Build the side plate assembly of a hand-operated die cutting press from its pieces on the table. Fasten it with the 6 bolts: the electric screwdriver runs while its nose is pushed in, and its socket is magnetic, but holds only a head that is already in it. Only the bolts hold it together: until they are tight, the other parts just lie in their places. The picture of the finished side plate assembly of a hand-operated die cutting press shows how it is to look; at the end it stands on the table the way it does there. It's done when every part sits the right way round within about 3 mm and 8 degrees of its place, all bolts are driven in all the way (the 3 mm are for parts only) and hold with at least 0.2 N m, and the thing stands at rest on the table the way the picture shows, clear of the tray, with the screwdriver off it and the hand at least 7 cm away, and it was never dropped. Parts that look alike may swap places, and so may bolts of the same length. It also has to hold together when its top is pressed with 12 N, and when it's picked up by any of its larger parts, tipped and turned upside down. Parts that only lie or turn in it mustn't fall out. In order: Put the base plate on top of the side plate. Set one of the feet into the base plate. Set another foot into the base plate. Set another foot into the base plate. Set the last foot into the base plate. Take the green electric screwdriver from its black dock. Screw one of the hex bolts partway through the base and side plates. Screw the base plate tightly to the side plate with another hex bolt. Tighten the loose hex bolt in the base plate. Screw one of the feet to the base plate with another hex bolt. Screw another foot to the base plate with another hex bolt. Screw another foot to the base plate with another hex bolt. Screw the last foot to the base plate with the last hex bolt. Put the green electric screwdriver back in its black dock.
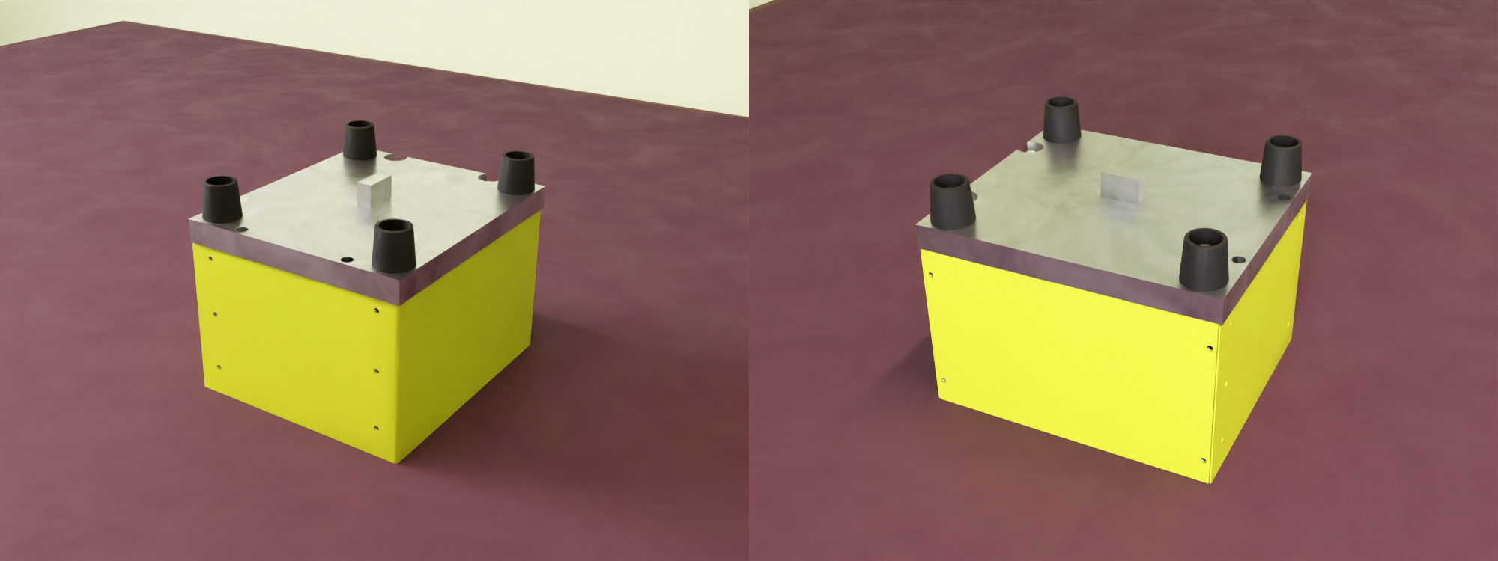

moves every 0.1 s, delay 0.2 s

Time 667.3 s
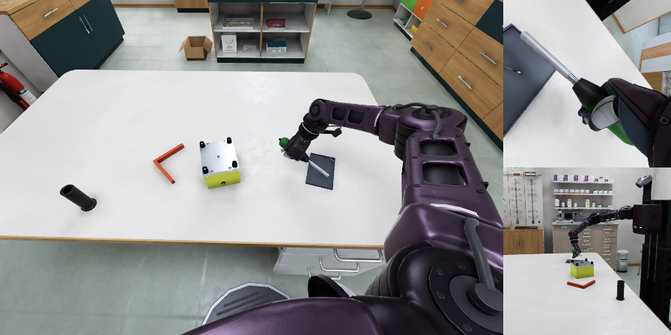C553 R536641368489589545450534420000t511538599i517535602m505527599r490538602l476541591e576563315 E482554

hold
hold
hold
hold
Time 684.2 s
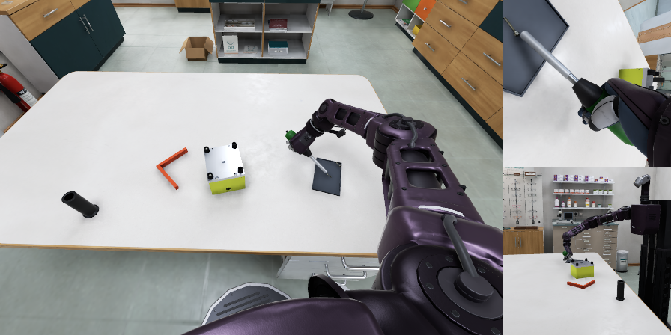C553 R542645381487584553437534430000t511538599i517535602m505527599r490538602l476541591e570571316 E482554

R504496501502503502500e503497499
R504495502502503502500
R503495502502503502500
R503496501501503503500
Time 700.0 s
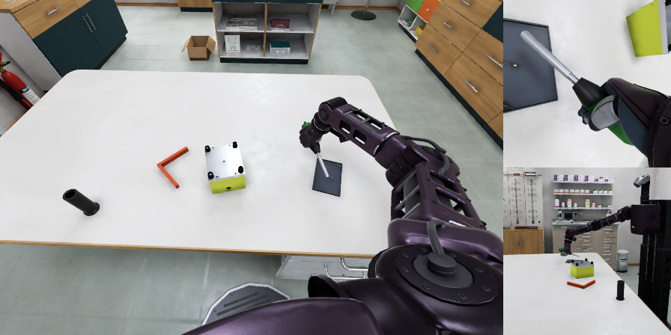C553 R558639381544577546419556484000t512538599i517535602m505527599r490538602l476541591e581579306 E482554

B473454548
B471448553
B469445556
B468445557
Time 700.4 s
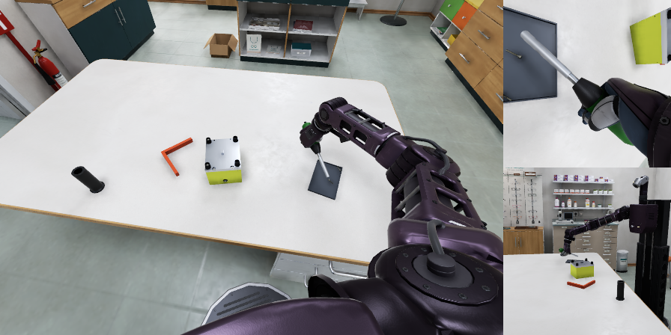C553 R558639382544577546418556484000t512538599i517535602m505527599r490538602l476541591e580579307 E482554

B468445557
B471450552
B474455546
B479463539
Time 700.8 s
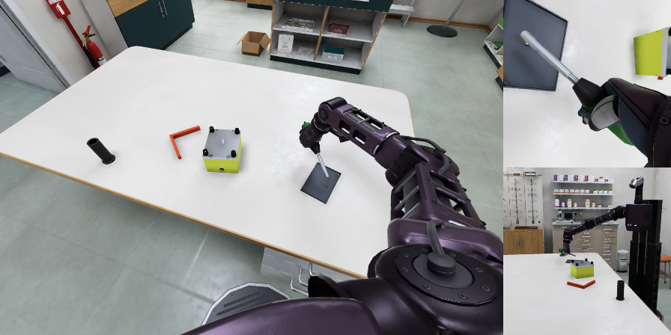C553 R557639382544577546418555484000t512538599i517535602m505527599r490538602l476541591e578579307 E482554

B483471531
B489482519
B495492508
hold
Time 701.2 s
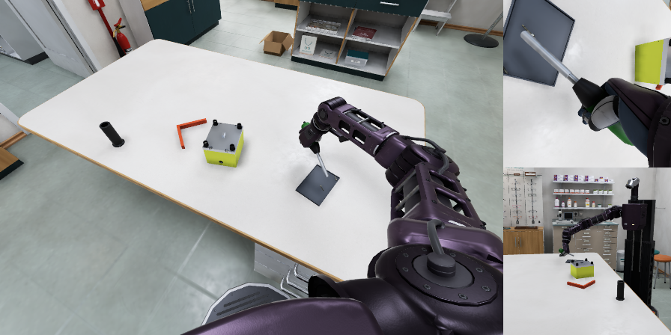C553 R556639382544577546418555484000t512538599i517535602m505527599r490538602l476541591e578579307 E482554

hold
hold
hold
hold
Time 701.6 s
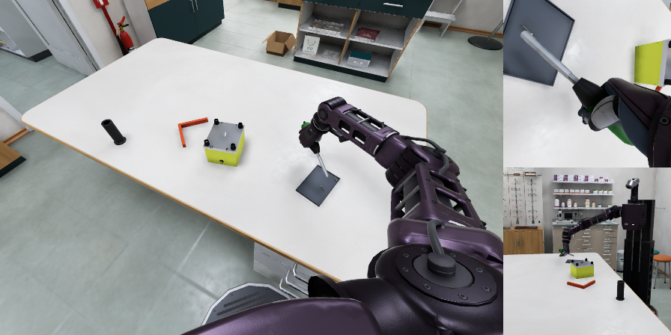C553 R557639382544577546418556484000t512538599i517535602m505527599r490538602l476541591e579579307 E482554

hold
hold
hold
hold
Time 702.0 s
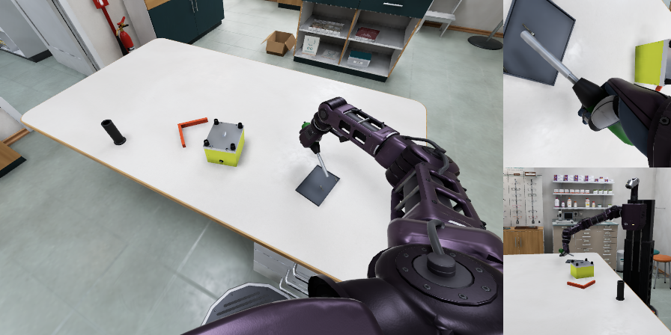C553 R557639382544577546418556484000t512538599i517535602m505527599r490538602l476541591e579579307 E482554

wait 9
R499500498
R500503498
R500505498
R500505499
R499504499
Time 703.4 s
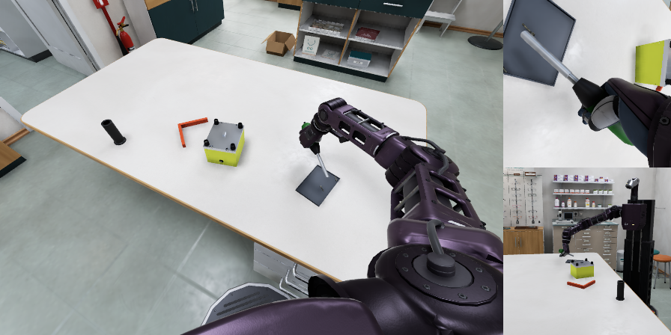C553 R557640381544577546418556484000t512538599i517535602m505527599r490538602l476541591e579579307 E482554

R500504499500501500500
hold
hold
R499498498
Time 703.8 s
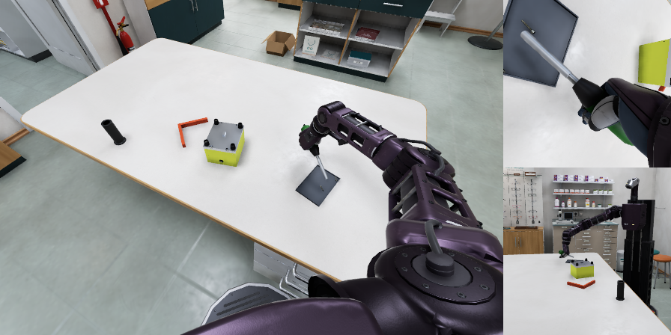C553 R558643382544577545418556485000t512538599i517535602m505527599r490538602l476541591e578580307 E482554

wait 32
R498499499
R497500499
R496501499
R496502498
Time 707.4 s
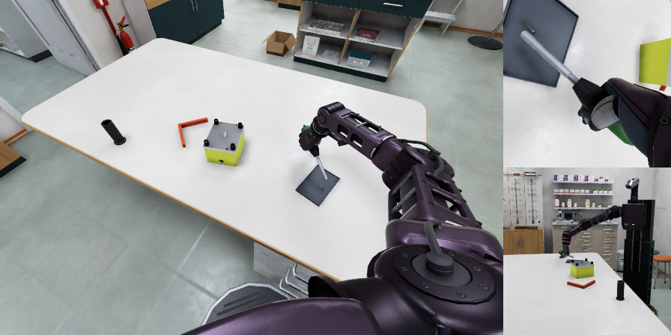C553 R557643382544577545418556485000t512538599i517535602m505527599r490538602l476541591e578581307 E482554

R496503498
R495503498
R495503498
R496503497
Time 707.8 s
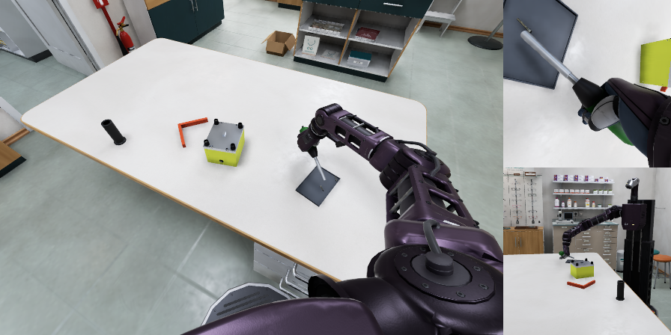C553 R556645381544577545418556485000t512538599i517535602m505527599r490538602l476541591e577582307 E482554

R496503497500500501500
R496503498
R496503498
R497503498
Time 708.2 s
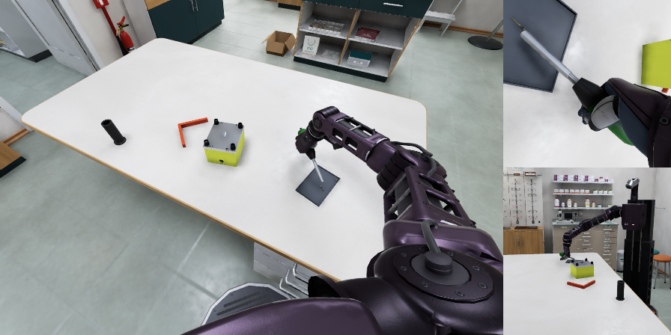C553 R554647381544578545418555485000t512538599i517535602m505527599r490538602l476541591e576583307 E482554

R498503498
R499503498500501500500
R499503497
R499502497500500500500
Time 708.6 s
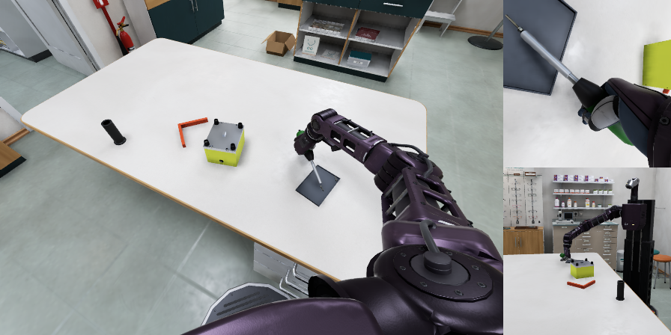C553 R554649381544578545418555485000t512538599i517535602m505527599r490538602l476541591e575584307 E482554

R500501497
hold
hold
R500498498
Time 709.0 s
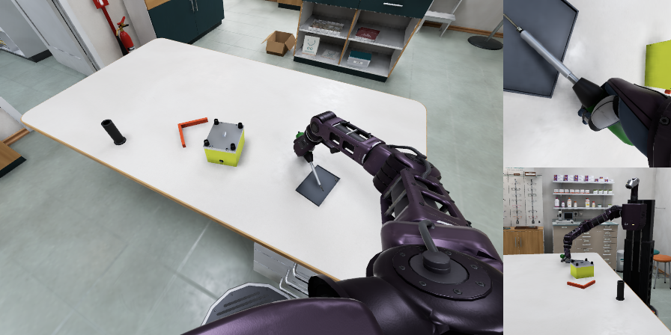C553 R554650380544578545418555485000t512538599i517535602m505527599r490538602l476541591e575584307 E482554

hold
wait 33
R499499498
R499499496
R500499494
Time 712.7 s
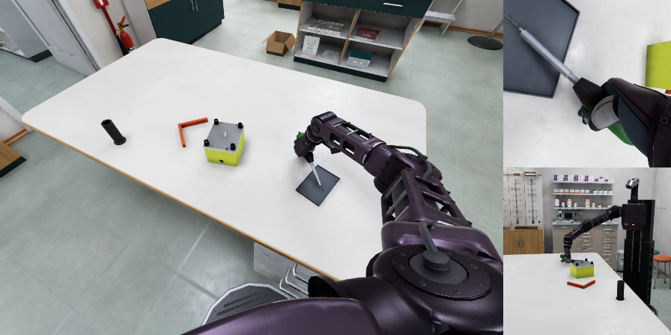C553 R554650380544578545418555485000t512538599i517535602m505527599r490538602l476541591e575584307 E482554

R501498492
R502498490
R504498489
R506499490500502500500
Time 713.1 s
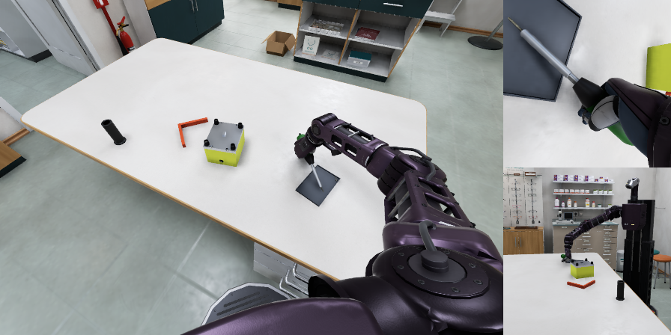C553 R555650377544578545418555485000t512538599i517535602m505527599r490538602l476541591e578584305 E482554

R507499493500504500500
R509499496500507500500
R511499498500509500500
R512499498501511500500
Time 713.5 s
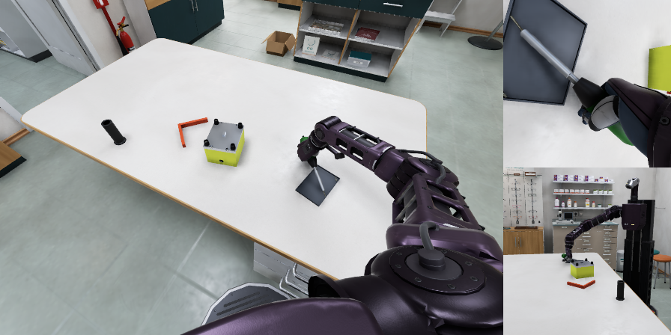C553 R558651375546578543417555489000t512538599i517535602m505527599r490538602l476541591e581583303 E482554

R512498498501511500500
R512498498500510500500
R511498498500510500500
R511499498500511500500
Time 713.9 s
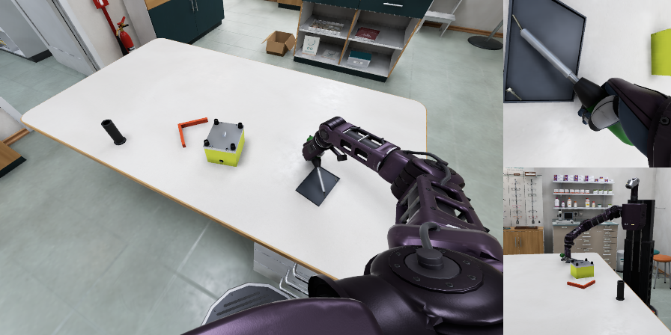C553 R563650374552577535417555502000t512538599i517535602m505527599r490538602l476541591e582583302 E482554

R511498498501511500500
R511498497501510500500
R511498496501510500500
R511498494500510500500
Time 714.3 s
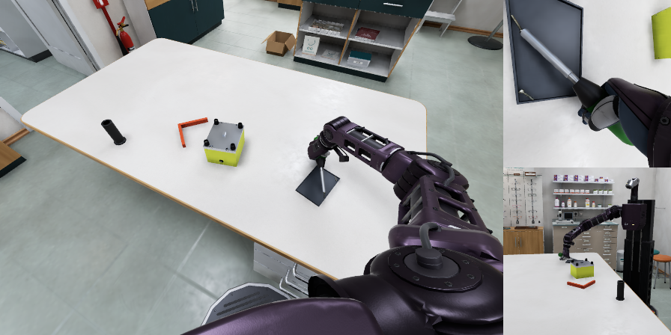C553 R568650373557577528418555514000t512538599i517535602m505527599r490538602l476541591e583582301 E482554

R510498493500510500500
R510498493500510500500
R510498493500510500500
R511498493500510500500
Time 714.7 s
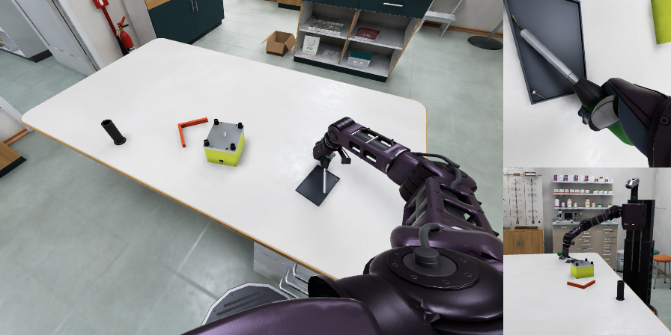C553 R573650371560577519421555526000t512538599i517535602m505527599r490538602l476541591e585582300 E482554

R510499492500510500500
R508499491500510500500
R505498490501508501500
R501498490501507500500
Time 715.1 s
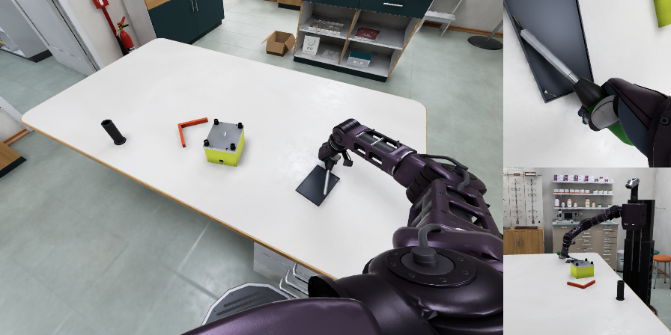C553 R577651368563577510425556537000t512538599i517535602m505527599r490538602l476541591e587581298 E482554

R499498489500506500500
R498499490500505500500
R500499490500505500500
R502499491500506500500
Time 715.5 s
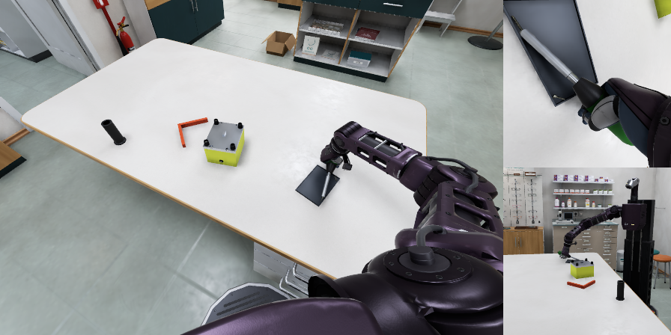C553 R578650364563578505429555543000t512538599i517535602m505527599r490538602l476541591e590580296 E482554

R503499492500506500500
R503499494500506500500
R502499495500505500500
R501499496500504500500
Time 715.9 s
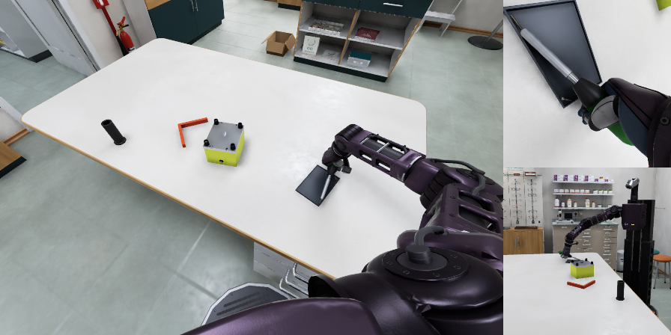C553 R579651361563577500433555549000t512538599i517535602m505527599r490538602l476541591e591580294 E482554

R501499496500503500500
R502498496501503500500
R502498497501503500500
R502498497
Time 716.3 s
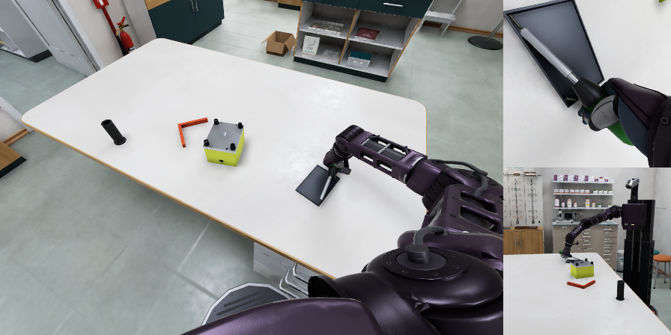C553 R580651359563577496435555552000t512538599i517535602m505527599r490538602l476541591e592579294 E482554

R501498497500502500500
R500498497500502500500
R500498498
hold
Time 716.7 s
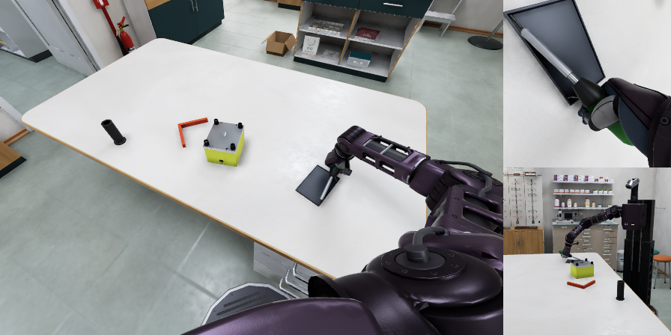C553 R581650358563577494437555554000t512538599i517535602m505527599r490538602l476541591e593579293 E482554

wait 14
Rl500497499
hold
hold
hold
hold
hold
hold
Rl499497499
hold
hold
hold
hold
hold
hold
R499499498
R500499498
R500499498
R499499498
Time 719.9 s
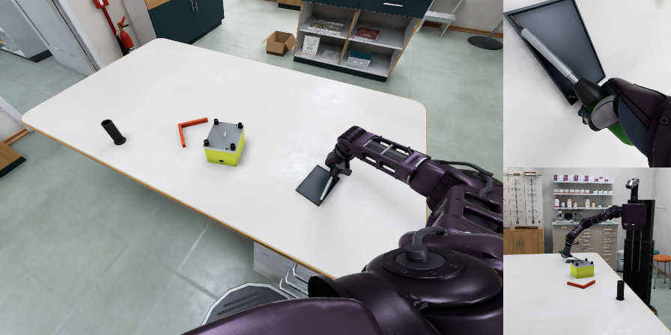C553 R581651358563577494437555554000t512538599i517535602m505527599r490538602l476541590e593579293 E482554

Ri497475480
R499498499
hold
hold
Rl498498500
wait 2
Rl499496499
hold
R499499499l500496499
hold
R499499499501500501500
R498499499502499503500
R497499499503497505500
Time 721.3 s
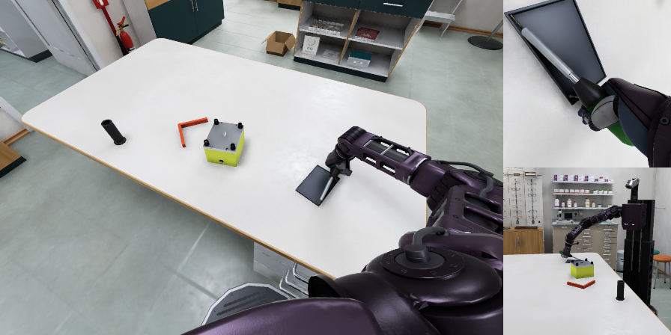C553 R581651358563578494437555554000t512538599i517535602m505527599r490538602l475541591e593579293 E482554

R497500500505495508500
R496500500506494510500
R496500500507493512500
R495500500508493513500
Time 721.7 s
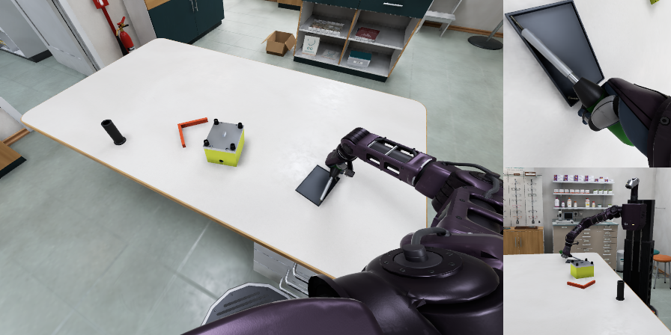C553 R580651358556583501430547554000t512538599i517535602m505527599r490538602l475541591e595577290 E482554

R495500500509493514500
R495499500508493514500
R496499500508493513500
R496499500508492513500
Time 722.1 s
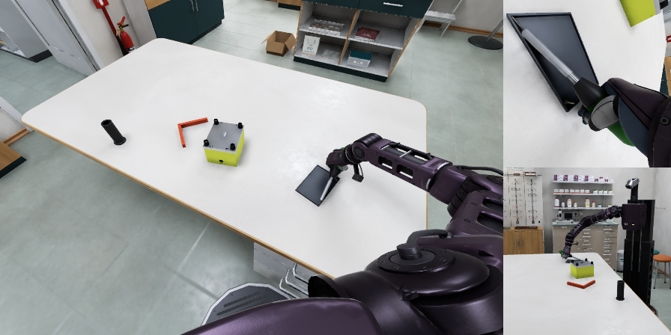C553 R578652360540591514419528551000t512538599i517535602m505527599r490538602l475541591e598575287 E482554

R496499500509492513500
R495498500509493513500l500497499
R495498499508493513500
R495498500508492513500
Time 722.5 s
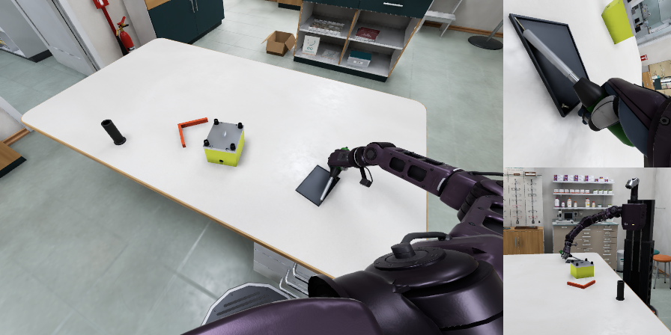C553 R576652361521594527411507545000t512538599i517535602m505527599r490538602l475540591e600576283 E482554

R495498500508492513500
R495498500508493512500
R496497500507494510500
R498498500504496506500
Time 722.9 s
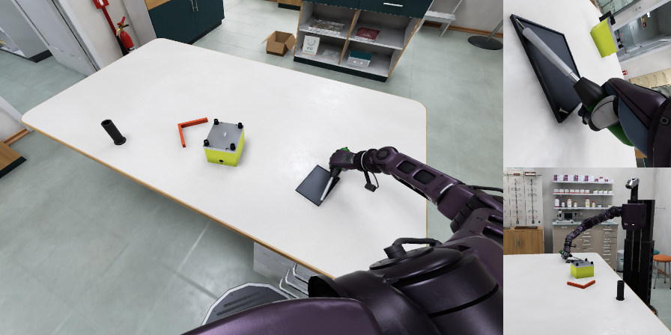C553 R574652362501592538408486536000t512538599i517535602m505527599r490538602l476540591e598584280 E482554

R500499499500500500500
R501499498497503494500
R502499497494505489500
R502499497493506487500
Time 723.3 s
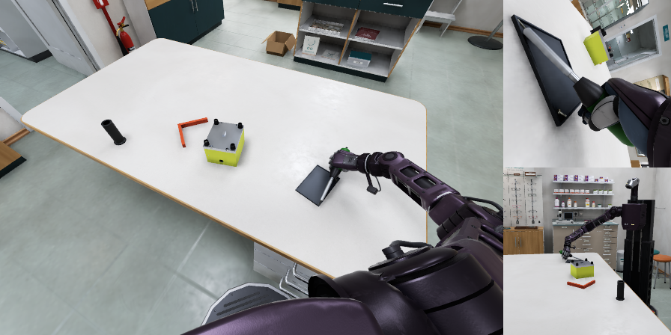C553 R574652363495591541408480533000t512538599i517535602m505527599r490538602l476540591e597585279 E482554

R502499497492506487500
R502499497492506487500
R503499497492506487500
R503499497493507486500
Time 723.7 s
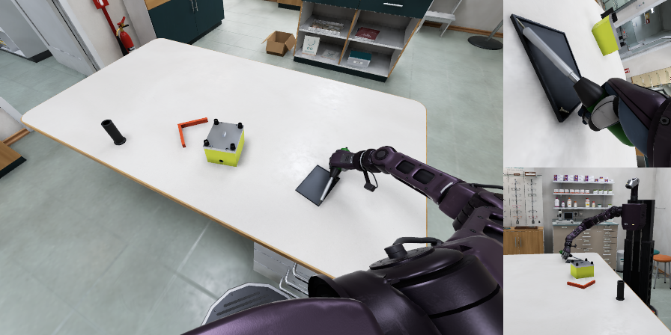C553 R575652361514594531409499542000t512538599i517535602m505527599r490538602l476540591e600577283 E482554

R503498496493507486500
R502498497493507486500
R503498497492507487500
R503498497492507487500
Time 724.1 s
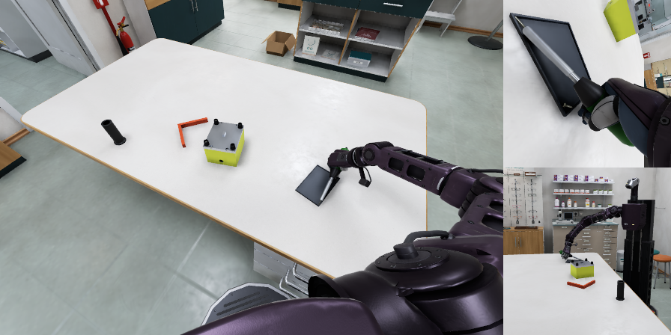C553 R578652360534592519415521549000t512538599i517535602m505527599r490538602l476540591e599574287 E482554

R502498496493507487500
R502497496493506487500
R501497497493506487500
R501497497494506489500
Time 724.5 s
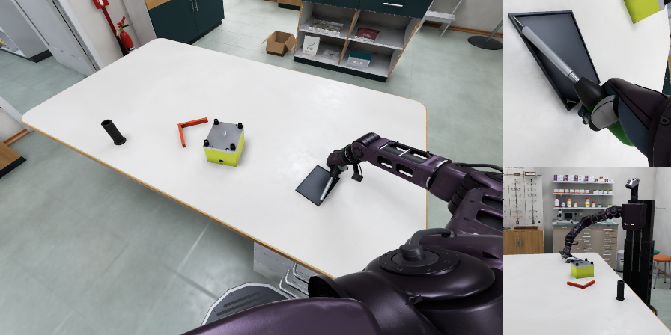C553 R580652359551586505426540554000t512538599i517535602m505527599r490538602l476540591e596575290 E482554

R500498497496504492500
R500498498498502495500
hold
R499498499500500499500
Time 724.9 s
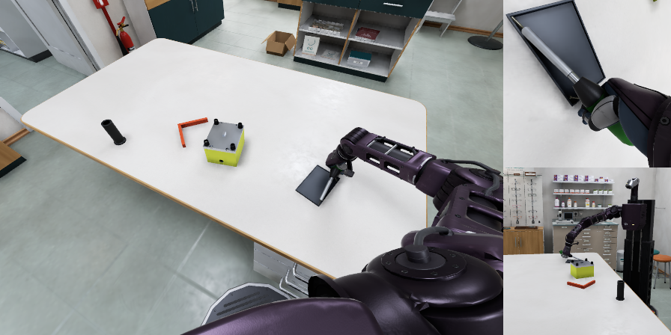C553 R581651357562579495436554554000t511538599i517535602m505527599r490538602l476540591e594577293 E482554

hold
hold
hold
Rl499497499
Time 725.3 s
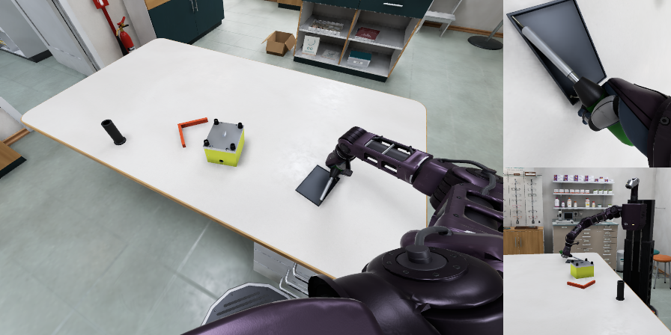C553 R581651357563578494437555554000t512538599i517535602m505527599r490538602l476540591e593577293 E482554

hold
hold
hold
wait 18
R498498499
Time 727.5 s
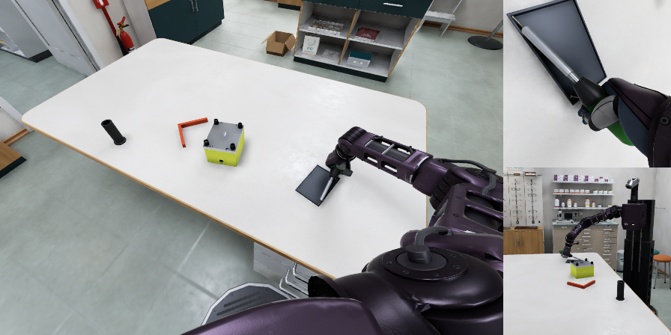C553 R581651357563578494437555554000t511538599i517535602m505527599r490538602l476541591e593577293 E482554

hold
R498496499
R498496499
R498495499
hold
R499496501
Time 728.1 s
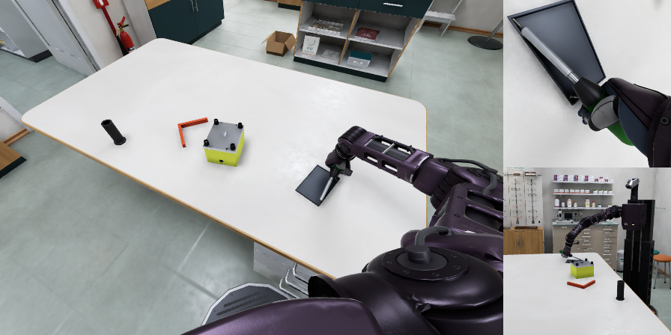C553 R581650357563578494437555554000t512538599i517535602m505527599r490538602l476541591e594577293 E482554

R499496502
R500495503
R501495506
R501493510
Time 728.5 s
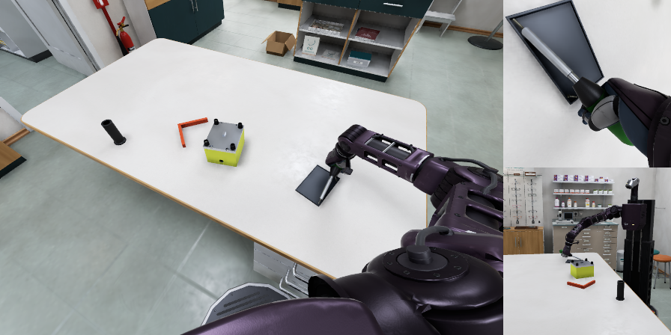C553 R581649358563578495437555554000t512538599i517535602m505527599r490538602l476541591e593577293 E482554

R501493512
R502493510500501500500
R501495506
hold
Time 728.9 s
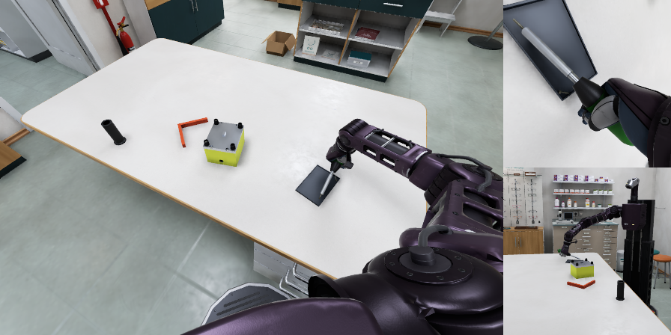C553 R582647363563578494437555555000t512538599i517535602m505527599r490538602l476541591e591577296 E482554

hold
Rl498497499
hold
hold
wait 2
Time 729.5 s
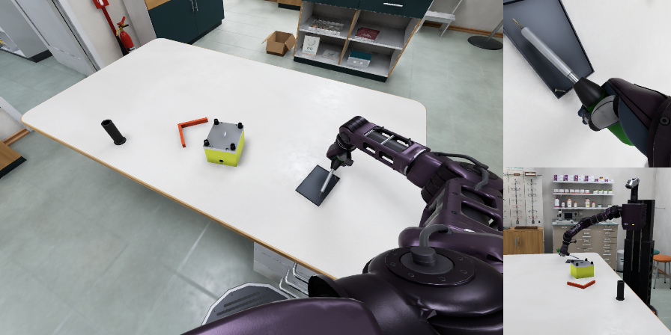C553 R582646363563577494437555555000t511538599i517535602m505527599r490538602l476541591e591577296 E482554

hold
hold
hold
hold
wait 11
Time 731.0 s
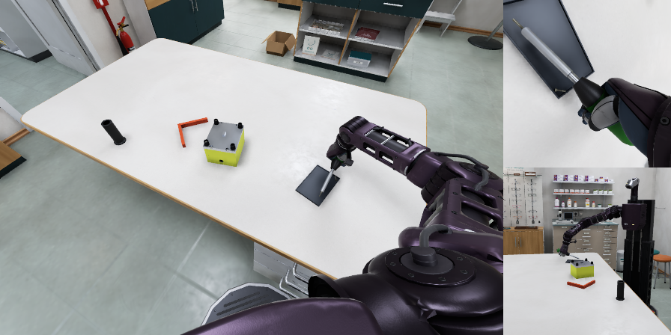C553 R582646363563577494437555555000t511538599i517535602m505527599r490538602l476541591e591577296 E482554

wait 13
R498498500
R496496501501499500500
R492494502502497500500
R487491504504496500500
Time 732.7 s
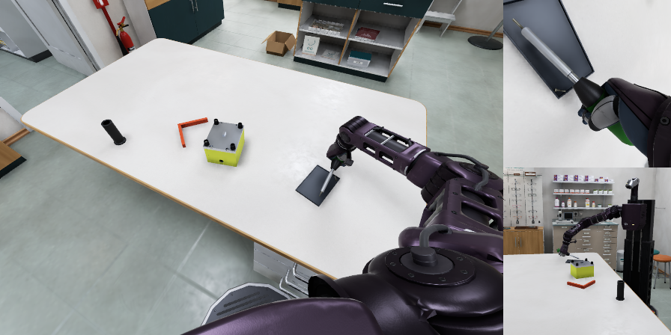C553 R582646364563577494437555555000t511538599i517535602m505527599r490538602l476541591e591578296 E482554

R482487506506495501500
R476483509509493501500
R471480511510491500500e500495503
R465478512511489500500
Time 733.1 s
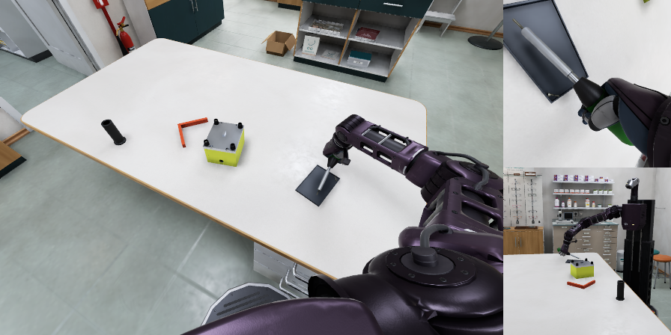C553 R577643366563578503434552554000t511538599i517535602m505527599r490538602l476541591e591577296 E482554

R462476513512489500500
R461476513513489500500
R462476514514489500500
R461476515514488500500
